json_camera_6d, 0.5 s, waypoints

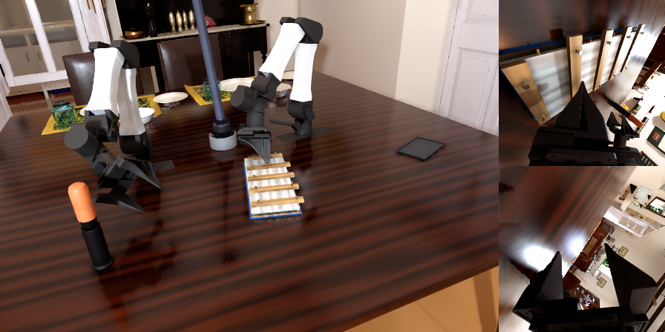R -244 77 888, 72 62 -32, 60 -78 -17, 75. L 57 -21 1112, -5 97 -24, -16 -24 -96, 0. Camera 542, -7 -88 -46
{"right": {"position": [-0.244, 0.077, 0.888], "rotation": [0.355, 0.071, 0.932, 0.600, -0.782, -0.169], "gripper": 0.075}, "left": {"position": [0.057, -0.021, 1.112], "rotation": [0.987, 0.009, -0.162, -0.155, -0.245, -0.957], "gripper": 0.000}}

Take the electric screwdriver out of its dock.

{"right": {"position": [-0.310, 0.075, 0.847], "rotation": [0.286, 0.586, 0.758, 0.790, -0.592, 0.159], "gripper": 0.075}, "left": {"position": [0.058, -0.017, 1.115], "rotation": [0.987, 0.007, -0.163, -0.157, -0.244, -0.957], "gripper": 0.000}}
